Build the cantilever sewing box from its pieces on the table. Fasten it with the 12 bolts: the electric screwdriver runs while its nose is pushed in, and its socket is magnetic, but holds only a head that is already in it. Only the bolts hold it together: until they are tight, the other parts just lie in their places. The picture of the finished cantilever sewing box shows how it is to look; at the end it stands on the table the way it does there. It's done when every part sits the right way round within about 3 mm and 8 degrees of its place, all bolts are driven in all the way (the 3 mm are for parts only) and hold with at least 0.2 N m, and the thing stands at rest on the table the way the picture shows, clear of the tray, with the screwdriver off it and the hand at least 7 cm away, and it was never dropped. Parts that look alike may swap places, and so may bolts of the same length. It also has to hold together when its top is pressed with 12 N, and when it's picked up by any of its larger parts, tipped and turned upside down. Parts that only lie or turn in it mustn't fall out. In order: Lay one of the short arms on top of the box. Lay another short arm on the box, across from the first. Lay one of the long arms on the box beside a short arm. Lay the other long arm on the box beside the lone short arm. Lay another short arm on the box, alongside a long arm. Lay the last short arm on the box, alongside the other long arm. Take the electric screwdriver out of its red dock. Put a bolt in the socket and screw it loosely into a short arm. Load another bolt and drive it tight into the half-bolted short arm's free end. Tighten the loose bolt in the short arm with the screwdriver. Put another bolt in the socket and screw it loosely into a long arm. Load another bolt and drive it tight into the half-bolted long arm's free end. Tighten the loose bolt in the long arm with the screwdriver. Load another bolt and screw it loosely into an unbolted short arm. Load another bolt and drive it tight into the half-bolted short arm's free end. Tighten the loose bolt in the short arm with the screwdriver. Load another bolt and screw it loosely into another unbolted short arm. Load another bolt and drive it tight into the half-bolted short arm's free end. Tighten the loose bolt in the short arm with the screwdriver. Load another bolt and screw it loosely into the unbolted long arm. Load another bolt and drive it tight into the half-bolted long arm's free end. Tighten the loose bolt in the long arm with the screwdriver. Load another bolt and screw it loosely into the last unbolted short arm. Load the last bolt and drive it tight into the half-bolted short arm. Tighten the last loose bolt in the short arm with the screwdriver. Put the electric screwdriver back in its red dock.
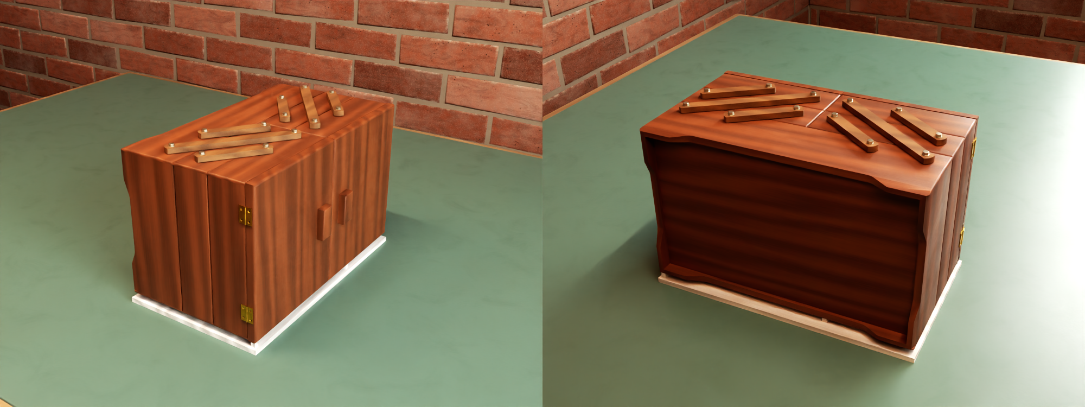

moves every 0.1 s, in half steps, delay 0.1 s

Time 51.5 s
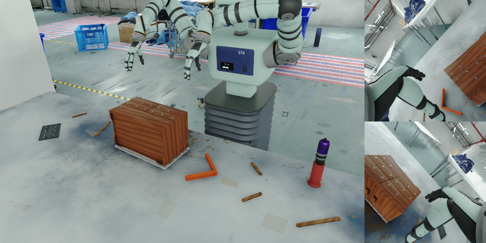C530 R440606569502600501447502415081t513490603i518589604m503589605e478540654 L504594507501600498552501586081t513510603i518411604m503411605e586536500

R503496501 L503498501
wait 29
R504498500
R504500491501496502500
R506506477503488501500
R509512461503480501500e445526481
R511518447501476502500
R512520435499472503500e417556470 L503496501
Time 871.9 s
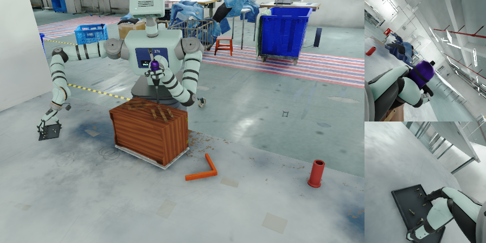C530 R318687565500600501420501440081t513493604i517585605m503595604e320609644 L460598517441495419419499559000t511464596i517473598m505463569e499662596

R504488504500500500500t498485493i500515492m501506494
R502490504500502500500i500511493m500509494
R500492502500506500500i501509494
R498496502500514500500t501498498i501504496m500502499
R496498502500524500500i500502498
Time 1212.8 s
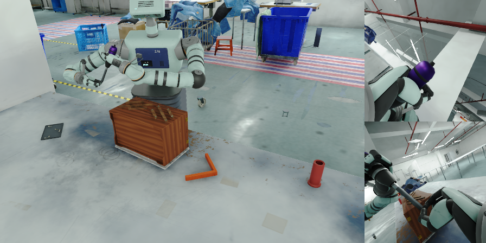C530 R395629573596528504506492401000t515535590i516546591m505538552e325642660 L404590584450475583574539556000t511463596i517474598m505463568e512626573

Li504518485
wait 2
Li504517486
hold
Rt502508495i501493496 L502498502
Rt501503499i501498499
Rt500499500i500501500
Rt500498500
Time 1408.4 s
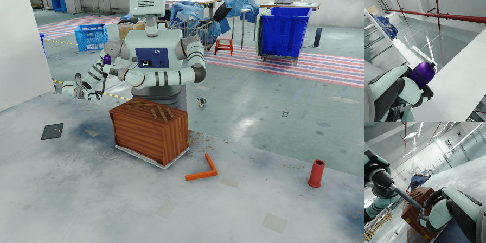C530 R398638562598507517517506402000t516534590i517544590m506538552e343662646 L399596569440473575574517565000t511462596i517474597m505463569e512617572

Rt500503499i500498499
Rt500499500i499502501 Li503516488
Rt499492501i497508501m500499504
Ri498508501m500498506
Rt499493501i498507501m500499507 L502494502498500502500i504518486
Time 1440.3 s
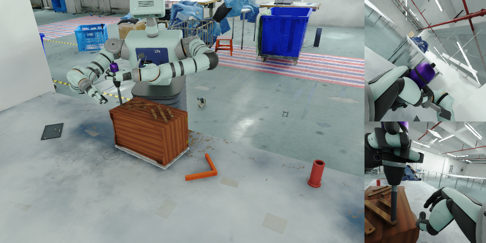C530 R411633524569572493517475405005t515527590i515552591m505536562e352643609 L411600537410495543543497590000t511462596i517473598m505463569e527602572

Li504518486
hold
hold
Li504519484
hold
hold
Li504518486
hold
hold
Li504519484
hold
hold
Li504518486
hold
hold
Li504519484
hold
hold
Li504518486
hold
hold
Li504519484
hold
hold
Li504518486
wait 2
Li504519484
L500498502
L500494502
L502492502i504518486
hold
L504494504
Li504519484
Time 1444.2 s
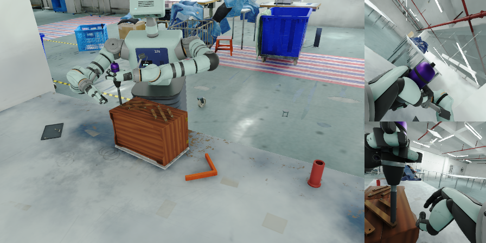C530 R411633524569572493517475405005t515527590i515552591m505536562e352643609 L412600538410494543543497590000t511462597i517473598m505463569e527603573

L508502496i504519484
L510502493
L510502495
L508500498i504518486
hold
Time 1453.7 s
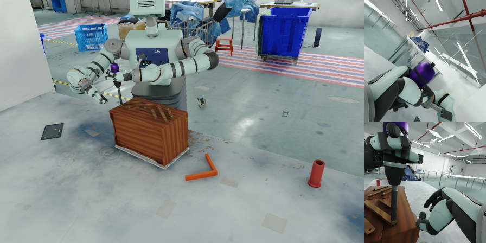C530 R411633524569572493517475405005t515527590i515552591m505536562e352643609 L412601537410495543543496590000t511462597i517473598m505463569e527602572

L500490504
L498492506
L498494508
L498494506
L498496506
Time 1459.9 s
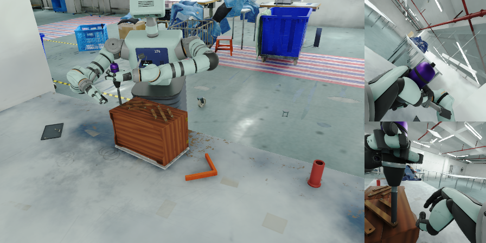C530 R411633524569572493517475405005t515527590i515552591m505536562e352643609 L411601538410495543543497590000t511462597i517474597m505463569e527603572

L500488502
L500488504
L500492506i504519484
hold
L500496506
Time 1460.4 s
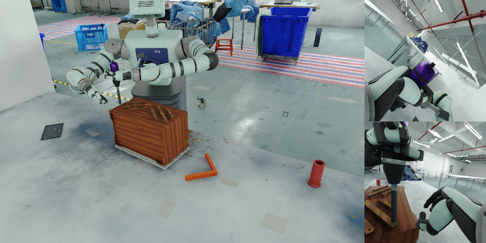C530 R411633524569572493517475405005t515527590i515552591m505536562e352643609 L411600538410494543543497590000t511462597i517473598m505463569e527602572

L500500506i504518486
L500502504
L502502502
L504504502i504519484
L506504500
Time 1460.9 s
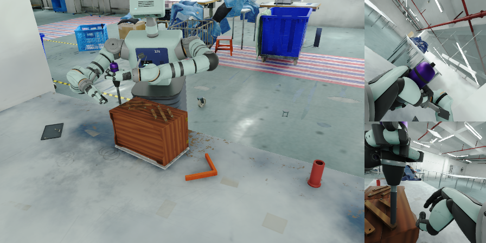C530 R411633524569572493517475405005t515527590i515552591m505536562e352643609 L411600538410494543543497590000t511462596i517473598m505463569e527603572

L508502496
L510502493i504518486
L510502495
hold
L502500500i504519484
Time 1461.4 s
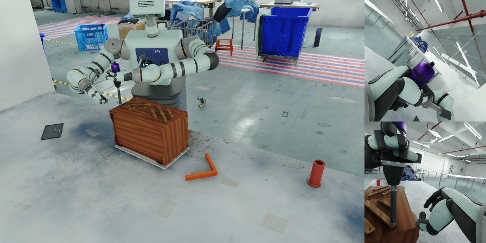C530 R411633524569572493517475405005t515527590i515552591m505536562e352643609 L413601537410494543543497590000t511462596i517473598m505463569e528602573

L496500504
L492500506
L494500506i504518486
hold
hold
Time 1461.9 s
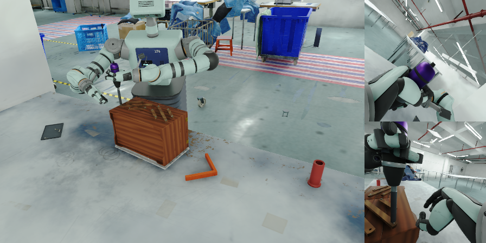C530 R411633524569572493517475405005t515527590i515552591m505536562e353643609 L411601538410495543543497590000t511462597i517473598m505463569e527603572

Li504519484
hold
hold
Li504518486
hold
hold
Li504519484
hold
hold
Li504518486
hold
hold
Li504519484
hold
hold
Li504518486
hold
hold
Li504519484
hold
hold
Li504518486
hold
hold
Li504519484
hold
hold
Li504518486
hold
hold
Li504519484
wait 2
Li504518486
hold
L502500500
L506500498i504519484
L508498496
L508498496
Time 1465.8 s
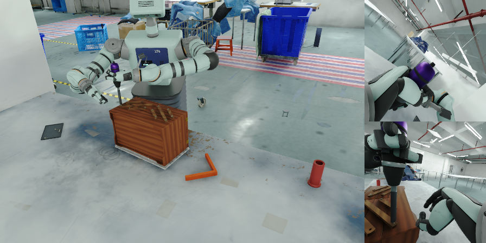C530 R411633524569572493517475405005t515527590i515552591m505536562e352643609 L412601537410495543543497590000t511462597i517473597m505463569e527602572

L506500498i504518486
hold
L500500504
L494500508i504519484
L494500508
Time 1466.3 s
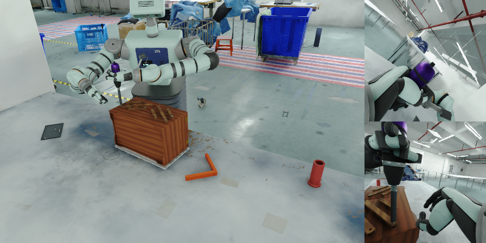C530 R411633524569572493517475405005t515527590i515552591m505536562e352643609 L412601537410494543543497590000t511462597i517473598m505463569e527602572

hold
Li504518486
hold
hold
Li504519484
hold
hold
Li504518486
hold
hold
Li504519484
hold
hold
Li504518486
hold
hold
Li504519484
hold
hold
Li504518486
hold
hold
Li504519484
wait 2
L504498498i504518486
L508498496
L510498495
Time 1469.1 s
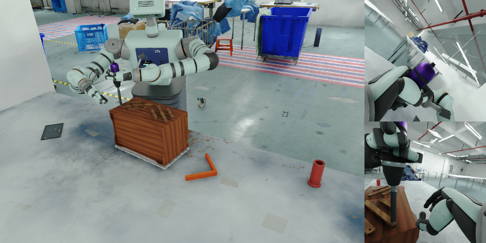C530 R411633524569572493517475405005t515527590i515552591m505536562e352643609 L412600537410495543543497590000t511462597i517473598m505463569e527602572

L508498498i504519484
hold
L500500504
L494500508i504518486
L490498509
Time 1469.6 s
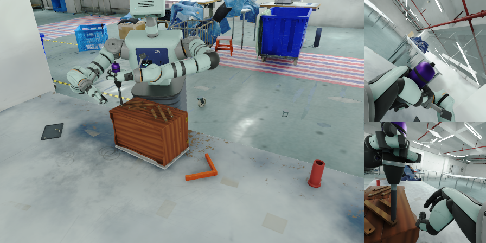C530 R411633524569572493517475405005t515527590i515552591m505536562e352643609 L413600537410495543543497590000t511462597i517474597m505463569e528602573

L494498506
Li504519484
hold
hold
Li504518486
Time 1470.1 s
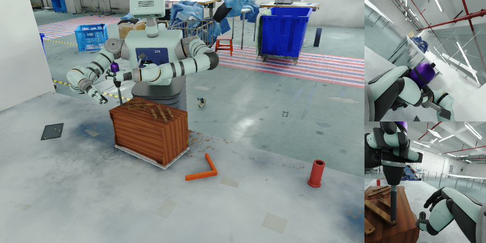C530 R411633524569572493517475405005t515527590i515552591m505536562e352643609 L412600538410495543543497590000t511462597i517473598m505463569e527602572

hold
hold
Li504519484
hold
hold
Li504518486
hold
hold
Li504519484
hold
hold
Li504518486
hold
hold
Li504519484
hold
hold
Li504518486
hold
hold
Li504519484
hold
hold
Li504518486
hold
hold
Li504519484
hold
hold
Li504518486
hold
hold
Li504519484
hold
hold
Li504518486
hold
hold
Li504519484
hold
hold
Li504518486
hold
hold
Li504519484
hold
hold
Li504518486
hold
hold
Li504519484
hold
hold
Li504518486
hold
hold
Li504519484
hold
hold
Li504518486
hold
hold
Li504519484
hold
hold
Li504518486
hold
hold
Li504519484
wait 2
Li504518486
hold
L500496502
L500494502i504519484
L500492504
hold
L500492504i504518486
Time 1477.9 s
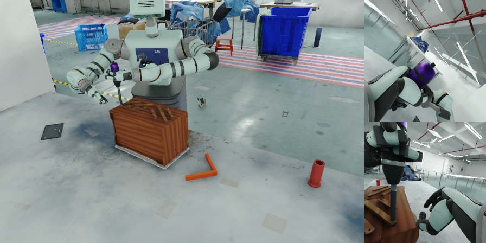C530 R411633524569572493517475405005t515527590i515552591m505536562e352643609 L412600537410495543543496590000t511462597i517474597m505463569e527602572

hold
hold
Li504519484
hold
hold
Li504518486
hold
hold
Li504519484
hold
hold
Li504518486
hold
hold
Li504519484
hold
hold
Li504518486
hold
hold
Li504519484
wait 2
Li504518486
hold
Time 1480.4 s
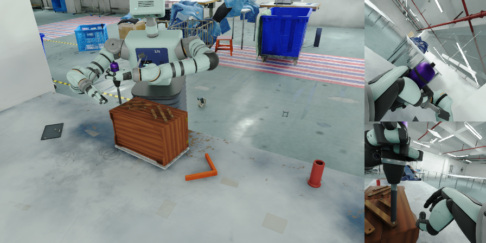C530 R411633524569572493517475405005t515527590i515552591m505536562e352643609 L412600537410494543543497590000t511462597i517474597m505463569e527602572

hold
Li504519484
hold
hold
Li504518486
hold
hold
Li504519484
hold
hold
Li504518486
hold
hold
Li504519484
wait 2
Li504518486
L502498504
hold
L502500504i504519484
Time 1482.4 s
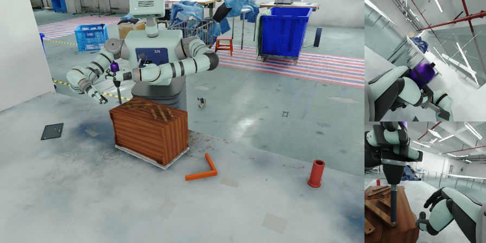C530 R411633524569572493517475405005t515527590i515552591m505536562e352643609 L412600537410494543543497590000t511462596i517473598m505463569e527603572

L500502504
L500502504
L502502502i504518486
L506502498
L508502496
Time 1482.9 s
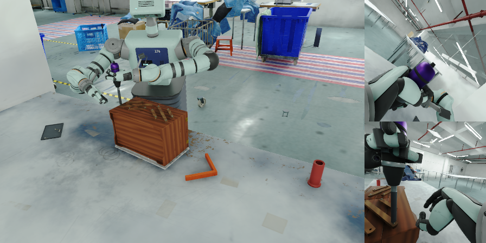C530 R411633524569572493517475405005t515527590i515552591m505536562e352643609 L412601537410495543543497590000t511462597i517473598m505463569e527603572

L508502496i504519484
hold
hold
L500502502i504518486
L496502504
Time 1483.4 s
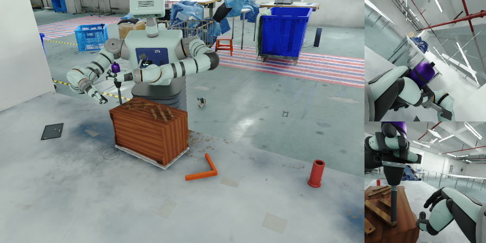C530 R411633524569572493517475405005t515527590i515552591m505536562e352643609 L413601537410494543543497590000t511462597i517473597m505463569e527602573

L496500506
Li504519484
hold
hold
Li504518486
hold
hold
Li504519484
hold
hold
Li504518486
hold
hold
Li504519484
hold
hold
Li504518486
hold
hold
Li504519484
hold
hold
Li504518486
hold
hold
Li504519484
hold
hold
Li504518486
hold
hold
Li504519484
hold
hold
Li504518486
hold
hold
Li504519484
hold
hold
Li504518486
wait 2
Li504519484
hold
L504500500
L506500498i504518486
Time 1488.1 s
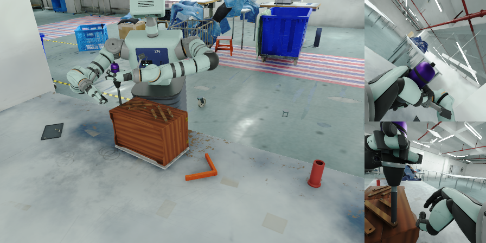C530 R411633524569572493517475405005t515527590i515552591m505536562e352643609 L412601537410495543543497590000t511462597i517474597m505463569e527602572

L506498498
L508498498
L506500498i504519484
hold
L500500504
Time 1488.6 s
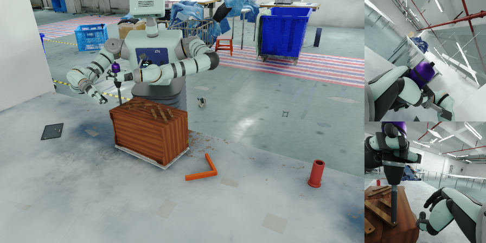C530 R411633524569572493517475405005t515527590i515552591m505536562e352643609 L413601536410494543543497590000t511462597i517473598m505463569e528602573

L494500508i504518486
L492500508
hold
Li504519484
hold
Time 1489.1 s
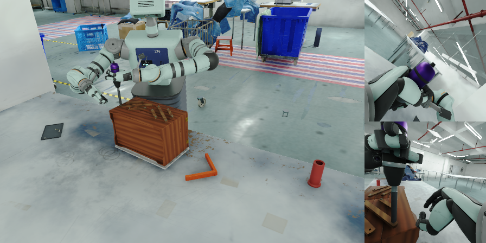C530 R411633524569572493517475405005t515527590i515552591m505536562e352643609 L412601537410495543543497590000t511462597i517474597m505463569e527602572

hold
Li504518486
hold
hold
Li504519484
hold
hold
Li504518486
hold
hold
Li504519484
hold
hold
Li504518486
hold
hold
Li504519484
hold
hold
Li504518486
hold
hold
Li504519484
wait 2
L500502502i504518486
L500504502
L502504502
L502504502i504519484
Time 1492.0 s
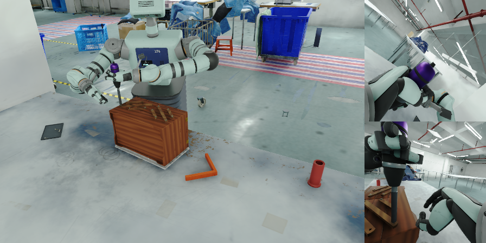C530 R411633524569572493517475405005t515527590i515552591m505536562e352643609 L412601537410495543543497590000t511462596i517473598m505463569e527603572

hold
hold
Li504518486
hold
hold
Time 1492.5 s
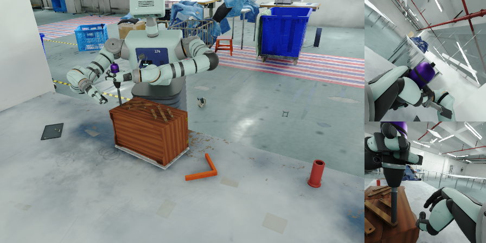C530 R411633524569572493517475405005t515527590i515552591m505536562e353643609 L412601538410495543543497590000t511462597i517473598m505463569e527603572

Li504519484
hold
hold
Li504518486
hold
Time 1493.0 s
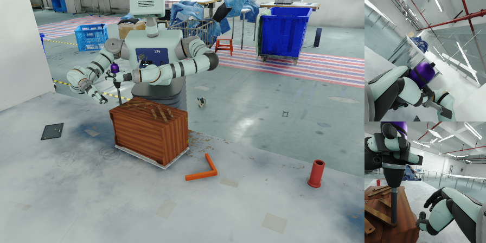C530 R411633524569572493517475405005t515527590i515552591m505536562e353643609 L412601538410495543543497590000t511462597i517474597m505463569e527603572

hold
Li504519484
hold
hold
Li504518486
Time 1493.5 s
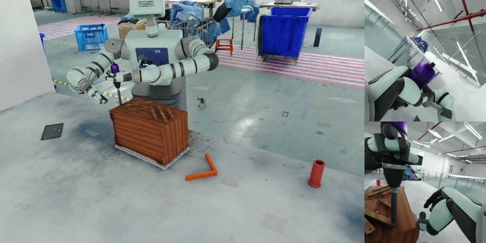C530 R411633524569572493517475405005t515527590i515552591m505536562e352643609 L412601537410495543543497590000t511462597i517474597m505463569e527603572

hold
hold
Li504519484
hold
hold
Li504518486
hold
hold
Li504519484
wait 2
Li504518486
R496500504i500499500
R482504509502500504500 L500496502
R465512518502500508500 L500490502i504519484
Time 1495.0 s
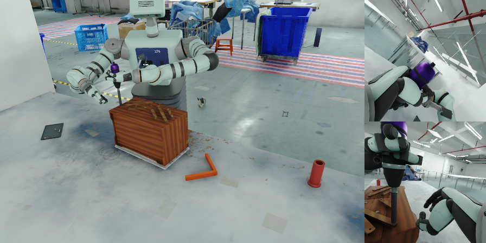C530 R410634525568573494517476405005t515527590i515552591m505536562e351643610 L412601537410495543543497590000t511462596i517473598m505463569e527603572

R443522529503500510500 L502484502
R428530538503500512500 L502480504
R418534545503498516500 L502480506i504518486
R414536545503498518500e463504548 L502486506
R412536543503500516500
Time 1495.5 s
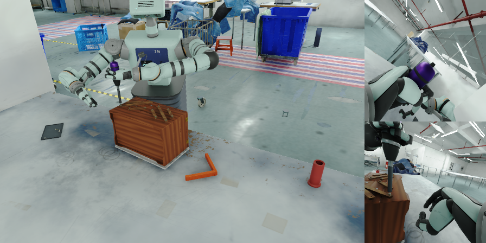C530 R391642534559580496520480404004t515527590i515551591m505536562e340644623 L412598537410494543543497590000t511462597i517473598m505463569e527601573

R414536541505500516500 Li504519484
R414534539505500518500
R412536541505500518500 L502496502
R414538541505500516500e480500543 Li504518486
R418538540503500518500
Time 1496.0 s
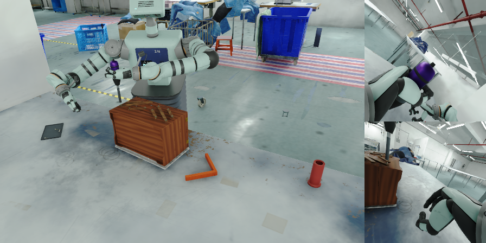C530 R366653544547588498522486403004t515527590i515551591m505536562e331643638 L412598537410494543543497590000t511462597i517474597m505463569e527601573

R420538542503498518500
R418540544505500518500 Li504519484
R420540542505500516500
R420542542505500516500
R422544542505500518500e498506528 Li504518486
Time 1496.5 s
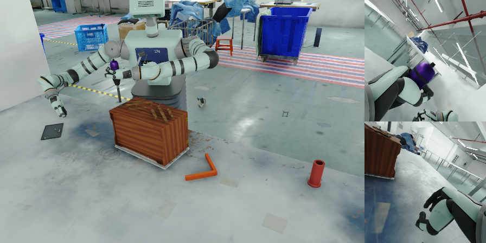C530 R342665556533594501524493403004t515527590i515551591m505536562e327642650 L412598537410494543543497590000t511462597i517474597m505463569e527601573

R424546540503500518500
R426548536503500518500
R432550532505500516500 Li504519484
R445550525505500514500
R461546518503500512500
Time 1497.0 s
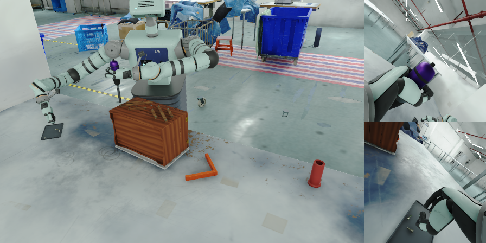C530 R321680566519598505525500403004t515527590i515551591m505536562e327645655 L412598537410494543543497590000t511462597i517473598m505463569e527601573

R479530513500500508500 Li504518486
R492514508
R500504504500500504500
R502498502 Li504519484
hold
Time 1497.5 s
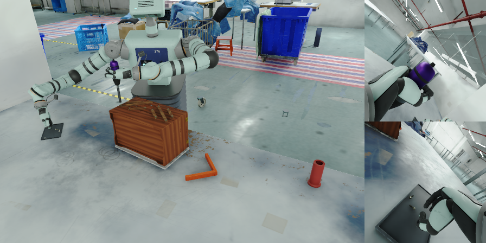C530 R316687568513599505525502403004t515527590i515551591m505536562e328646656 L412598537410494543543497590000t511462596i517473598m505463569e527601573

hold
Li504518486
hold
hold
Li504519484
hold
hold
Li504518486
hold
hold
Li504519484
hold
hold
Li504518486
hold
hold
Li504519484
hold
hold
Li504518486
hold
hold
Li504519484
hold
hold
Li504518486
hold
hold
Li504519484
hold
hold
Li504518486
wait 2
Li504519484
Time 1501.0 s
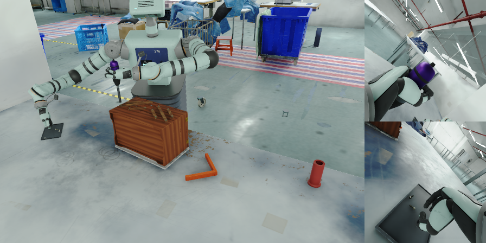C530 R316687568513599505525502403004t515527590i515551591m505536562e328646656 L412598537410494543543497590000t511462597i517473598m505463569e527601573

hold
hold
Li504518486
hold
hold
Li504519484
hold
hold
Li504518486
hold
hold
Li504519484
hold
hold
Li504518486
hold
hold
Li504519484
hold
hold
Li504518486
hold
hold
Li504519484
hold
hold
Li504518486
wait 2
Li504519484
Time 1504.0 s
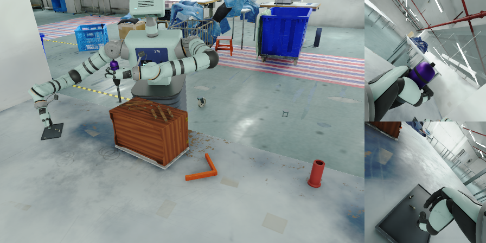C530 R316687568513599505525502403004t515527590i515551591m505536562e328646656 L412598537410494543543497590000t511462597i517473598m505463569e527601573

hold
hold
Li504518486
hold
hold
Li504519484
hold
hold
Li504518486
hold
hold
Li504519484
hold
hold
Li504518486
hold
hold
Li504519484
hold
hold
Li504518486
hold
hold
Li504519484
hold
hold
Li504518486
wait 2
Li504519484
